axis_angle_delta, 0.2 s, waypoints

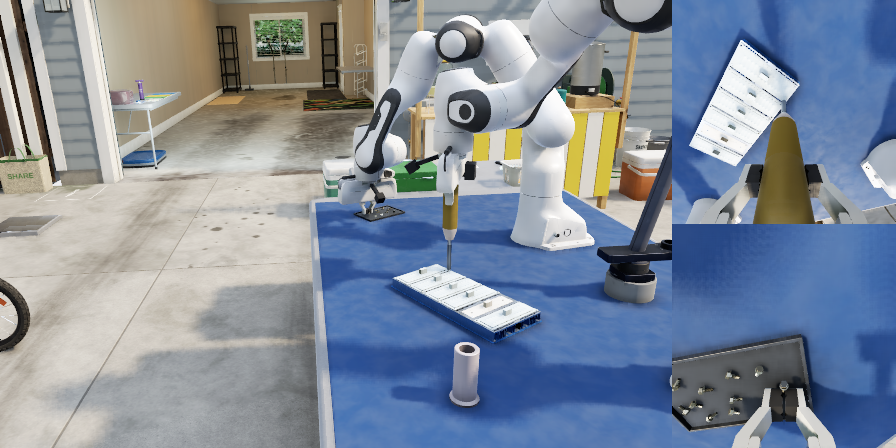R 519 -637 785, 0 0 -100, 95 32 1, 2. L 382 -124 972, -1 -1 -100, -41 -91 1, 35. Camera 710 1048 1322, -5 -94 -33, -100 6 -3

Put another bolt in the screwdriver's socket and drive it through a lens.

right position: 0.0 -0.1 3.5; rotation: 0.96 0.07 -0.28 2.7; gripper: 0.4
left position: 0.3 0.1 3.1; rotation: 0.06 -0.96 -0.26 0.2; gripper: 2.5
